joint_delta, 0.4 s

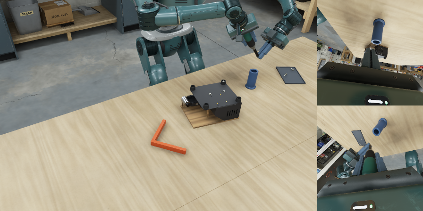R joints 89 26 -83 90 -73 62 -88, 483 45 236, 0 62 -78, -51 -67 -54, 30. L joints 73 52 -81 94 118 -60 119, 483 131 143, -1 -71 -71, 100 -1 0, 2. Torso joints 354. Base. Camera 1260 -852 794, -67 40 -63, 51 86 0

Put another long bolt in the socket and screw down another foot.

R503506502506501503503470 L500500503502504502498498 B500500500
